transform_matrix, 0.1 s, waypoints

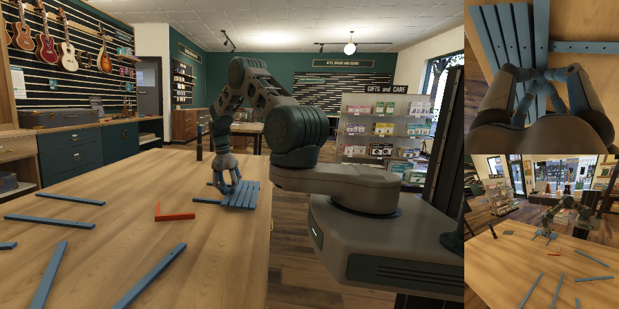R 439 -364 38, -19 1 -98, 68 -72 -14, 22, tips 0 -20 156, 21 0 156, 0 21 156, -20 0 156. Base. Camera 277 583 398, 16 -96 -21, -99 -17 4
matrix: 0.708 0.680 -0.189 0.439 0.694 -0.720 0.007 -0.364 -0.131 -0.136 -0.982 0.038; gripper: 0.022; thumb: 0.000 -0.020 0.156; index: 0.021 0.000 0.156; middle: 0.000 0.021 0.156; ring: -0.020 0.000 0.156
base: 0.000 0.000 0.000

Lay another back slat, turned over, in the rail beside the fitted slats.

matrix: 0.703 0.686 -0.187 0.437 0.701 -0.713 0.014 -0.365 -0.124 -0.141 -0.982 0.038; gripper: 0.007; thumb: 0.000 -0.009 0.150; index: 0.004 0.000 0.147; middle: 0.000 0.003 0.147; ring: -0.003 0.000 0.147
base: 0.000 0.000 0.001
